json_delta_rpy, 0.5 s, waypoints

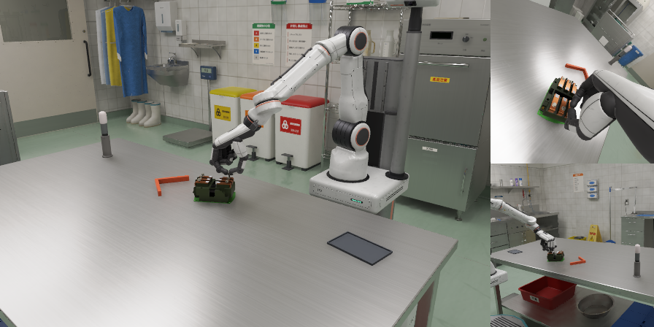R 528 -227 79, 2 2 -100, 40 -92 -1, 0, tips 24 54 155, 26 78 157, 9 62 101, -14 57 90, -30 56 81. Base. Camera 1534 720 598, -72 -62 -33, -65 76 -1

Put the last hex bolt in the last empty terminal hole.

{"arm": {"position": {"x": -0.9, "y": 0.1, "z": -0.6}, "thumb": {"thumb_x": 0.1, "thumb_y": 0.9, "thumb_z": -0.9}, "index": {"index_x": 0.0, "index_y": -1.3, "index_z": -0.6}, "middle": {"middle_x": 0.2, "middle_y": 0.3, "middle_z": 0.1}, "ring": {"ring_x": 0.0, "ring_y": 0.0, "ring_z": -0.2}, "little": {"little_x": 0.1, "little_y": 0.0, "little_z": 0.1}}, "base": {"forward": 0.0, "left": -0.1, "turn_left": 0.0}}
